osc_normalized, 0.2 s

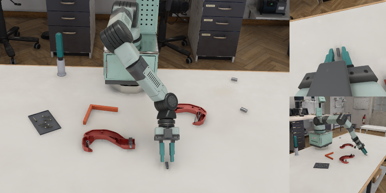R 594 143 33, 71 2 -71, 3 -100 0, 27. Camera 1730 -39 1091, -83 6 -56, 4 100 5

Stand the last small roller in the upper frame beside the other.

[-0.001, -0.002, -0.033, 0.000, 0.000, 0.000, 0.42]
